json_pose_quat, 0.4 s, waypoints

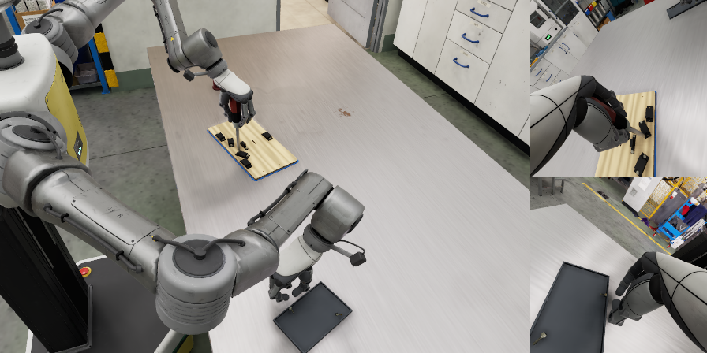R 516 -431 28, 1 -3 -100, -100 -7 -1, 0, tips 18 39 123, 19 63 124, 7 47 80, -11 43 71. L 541 107 135, -1 4 -100, -77 64 4, 19, tips 15 -31 134, 26 -66 135, 6 -66 134, -11 -47 60. Base. Camera 327 -848 794, 22 70 -67, 95 -30 0
{"right": {"position": [0.516, -0.431, 0.028], "rotation": [0.009, 0.730, -0.684, 0.015], "gripper": 0.000, "thumb": [0.018, 0.039, 0.123], "index": [0.019, 0.063, 0.124], "middle": [0.007, 0.047, 0.080], "ring": [-0.011, 0.043, 0.071]}, "left": {"position": [0.541, 0.107, 0.135], "rotation": [0.005, -0.423, 0.906, 0.022], "gripper": 0.019, "thumb": [0.015, -0.031, 0.134], "index": [0.026, -0.066, 0.135], "middle": [0.006, -0.066, 0.134], "ring": [-0.011, -0.047, 0.060]}, "base": [0.000, 0.000, 0.000]}

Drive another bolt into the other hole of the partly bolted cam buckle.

{"right": {"thumb": [0.018, 0.040, 0.123], "index": [0.019, 0.062, 0.124], "middle": [0.006, 0.047, 0.080], "ring": [-0.011, 0.044, 0.070]}, "left": {"position": [0.541, 0.107, 0.133], "rotation": [0.004, -0.423, 0.906, 0.023], "gripper": 0.005, "thumb": [0.012, -0.062, 0.122], "index": [0.023, -0.051, 0.129], "middle": [0.007, -0.055, 0.130]}, "base": [0.000, -0.001, 0.000]}
